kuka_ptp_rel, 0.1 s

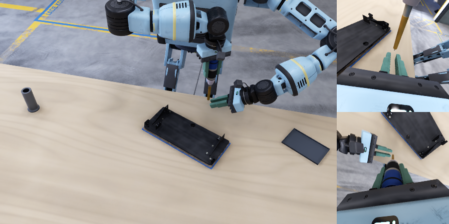R joints 112 -5 -90 99 -90 89 -110, 334 118 216, -1 2 -100, 55 -83 -2, 36. L joints 67 65 -89 116 131 -28 88, 332 143 58, 0 -88 -48, -100 0 0, 14. Torso joints 447. Base. Camera 1260 165 959, -67 -15 -72, -22 97 1

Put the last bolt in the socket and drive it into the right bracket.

R: PTP_REL {A1 0.18, A2 -0.01, A3 0.21, A4 -0.01, A5 0.20, A6 0.17, A7 0.00}
R: GRIP(0.1)
L: PTP_REL {A1 0.02, A2 0.00, A3 0.03, A4 -0.04, A5 0.03, A6 -0.05, A7 -0.01}
